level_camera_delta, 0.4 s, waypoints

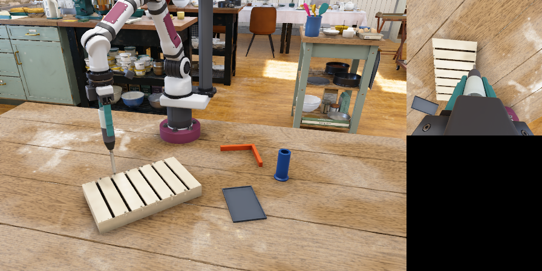R -279 412 814, -1 100 -1, -51 0 86, 35. Camera 1376, 0 47 88, 100 0 0

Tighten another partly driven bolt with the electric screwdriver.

R500502500500500500466
